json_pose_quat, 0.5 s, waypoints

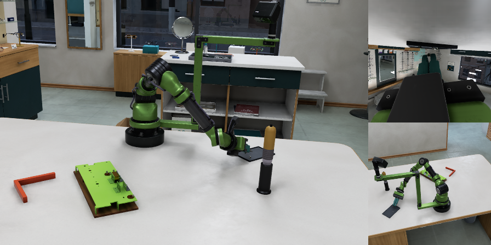R 95 432 38, -73 52 -44, -47 -85 -23, 6. Camera 1586 345 612, -95 -10 -31, -12 99 4
{"arm": {"position": [0.095, 0.432, 0.038], "rotation": [0.226, -0.834, 0.152, 0.480], "gripper": 0.006}}

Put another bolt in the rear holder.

{"arm": {"position": [0.155, 0.352, 0.105], "rotation": [0.254, -0.917, -0.038, 0.306], "gripper": 0.000}}
